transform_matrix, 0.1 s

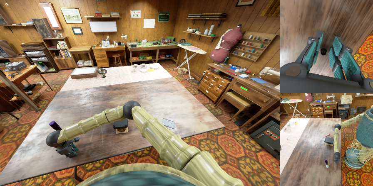R 421 477 783, 0 0 -100, -96 -27 1, 26. Camera 136 -5 1573, 77 -5 -63, -6 -100 0
matrix: 0.273 -0.962 -0.004 0.421 -0.962 -0.273 -0.004 0.477 0.002 0.005 -1.000 0.783; gripper: 0.026

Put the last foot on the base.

matrix: 0.273 -0.962 0.005 0.421 -0.962 -0.273 0.005 0.477 -0.003 -0.006 -1.000 0.777; gripper: 0.008
